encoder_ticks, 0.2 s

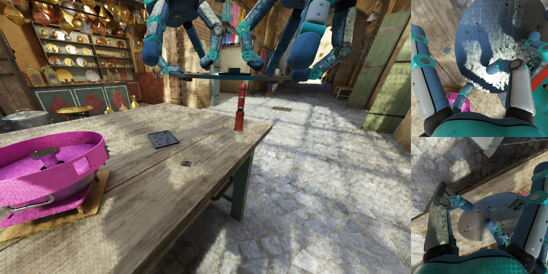R joints 101 49 -73 116 105 -74 9, 376 -52 256, 4 25 -97, 18 95 25, 33, tips 0 -24 112, 96 0 108, 0 23 111, -90 0 114. L joints 91 45 -62 104 -75 86 -21, 412 65 261, -5 -25 -97, -17 -95 25, 34, tips 0 24 111, 96 0 108, 0 -24 111, -96 0 108. Torso joints 395. Base. Head 7 25. Camera 170 12 259, 90 11 -42, 13 -99 0
3193,2606,1220,3365,3241,1201,2149,33,0,-24,112,96,0,108,0,23,111,-90,0,114,3084,2565,1342,3232,1199,3030,1807,34,0,24,111,96,0,108,0,-24,111,-96,0,108,395,0,0,2048,2131,2332

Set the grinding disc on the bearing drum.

3196,2599,1222,3358,3240,1204,2150,18,0,-15,106,96,0,108,0,23,111,-94,0,110,3086,2567,1344,3239,1197,3025,1812,19,0,23,111,97,0,108,0,-10,103,-96,0,108,395,0,0,2053,2130,2332
